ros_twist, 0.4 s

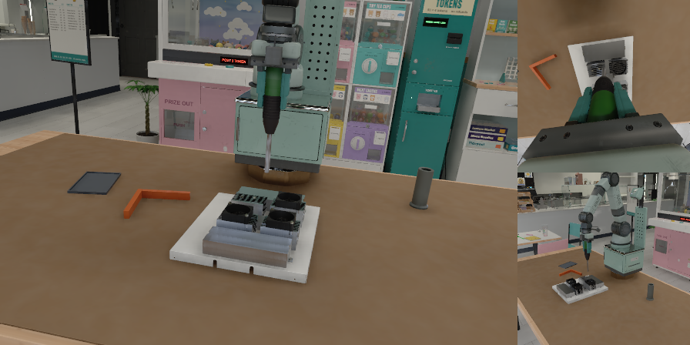R 333 13 278, 0 0 -100, -4 100 0, 37. Camera 1210 152 428, -93 -17 -33, -20 98 7

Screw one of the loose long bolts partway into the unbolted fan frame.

twist: {linear: {x: 0.023, y: -0.039, z: -0.047}, angular: {x: 0.00, y: 0.01, z: -0.09}}
gripper: {position: 0.001}
